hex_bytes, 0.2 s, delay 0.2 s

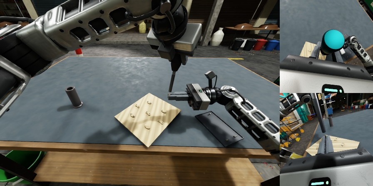R 125 268 329, -100 6 5, 5 0 100, 2. L 120 117 334, 44 71 56, 79 0 -61, 35. Base. Camera 379, 0 61 80, 100 0 0

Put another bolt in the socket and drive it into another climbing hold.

800800800800800800F3F7C87FB83E800800800FFF800800800
